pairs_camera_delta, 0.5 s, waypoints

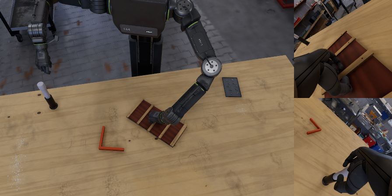R -498 -143 1224, 0 55 84, 9 83 -54, 12, tips 14 22 90, 14 56 92, 5 36 62, -8 34 55, -18 33 50. L 49 129 1332, 0 55 84, 81 49 -32, 12, tips 14 -22 90, 15 -56 92, 5 -37 62, -8 -34 56, -18 -33 50. Base. Camera 1200, 1 -55 -84

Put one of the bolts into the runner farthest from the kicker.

R: position x=+0 y=+0 z=+0 thumb thumb_x=+0 thumb_y=+0 thumb_z=+0 index index_x=+1 index_y=+1 index_z=+0 middle middle_x=+0 middle_y=+0 middle_z=+0 ring ring_x=+0 ring_y=+0 ring_z=+0 little little_x=+0 little_y=+0 little_z=+0 | L: position x=-3 y=-1 z=+1 grip=+1 thumb thumb_x=+0 thumb_y=+0 thumb_z=+0 index index_x=+0 index_y=+0 index_z=+0 middle middle_x=+0 middle_y=+0 middle_z=+0 ring ring_x=+0 ring_y=+0 ring_z=-1 little little_x=+0 little_y=+0 little_z=+0 | base forward=+0 left=+0 turn_left=+0.0
